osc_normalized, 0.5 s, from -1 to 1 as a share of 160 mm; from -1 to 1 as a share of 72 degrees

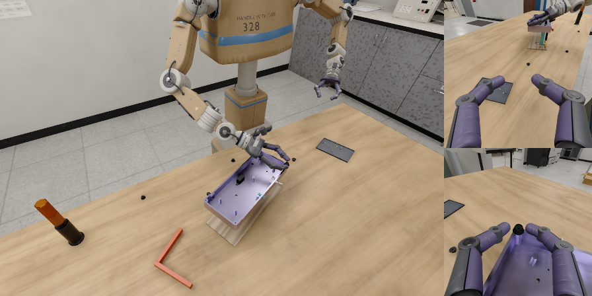R 545 -201 152, 72 60 -34, 64 -77 2, 22, tips 0 -20 147, 0 19 147. L 338 221 190, 55 -78 -31, -82 -57 0, 39, tips 0 28 146, 0 -28 147. Base. Camera 911 -650 717, -65 35 -68, 49 87 -2

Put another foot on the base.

[-0.002, 0.004, 0.099, 0.000, 0.000, 0.000, 0.54, 0.000, -0.020, 0.000, 0.000, 0.031, -0.001, 0.000, 0.000, 0.000, 0.000, 0.000, 0.000, 0.38, 0.000, 0.000, 0.000, 0.000, 0.000, 0.000, 0.000, 0.000, 0.000]
